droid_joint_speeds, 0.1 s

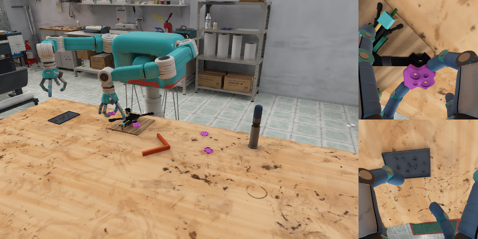R joints 81 62 -66 88 -86 93 -80, 520 -301 180, -1 0 -100, 55 -84 0, 51, tips 0 -33 113, 96 0 108, 0 32 113, -92 0 112. L joints 86 22 -79 78 -93 83 73, 472 11 75, 0 0 -100, 100 0 0, 37, tips 0 25 111, 76 0 122, 0 -26 111, -75 0 122. Torso joints 384. Base. Camera 1450 790 635, -83 -34 -44, -38 93 0

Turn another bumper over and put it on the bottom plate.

[0.00, 0.00, 0.00, 0.00, 0.00, 0.00, 0.00, 0.59, 0.000, 0.000, 0.000, 0.000, 0.000, 0.000, 0.000, 0.000, 0.000, 0.000, 0.000, 0.000, -0.12, -0.12, -0.13, -0.12, -0.16, -0.17, -0.05, 0.82, 0.000, 0.000, 0.000, 0.000, 0.000, 0.000, 0.000, 0.000, 0.000, 0.000, 0.000, 0.000, 0.000, 0.000, 0.000, 0.00]
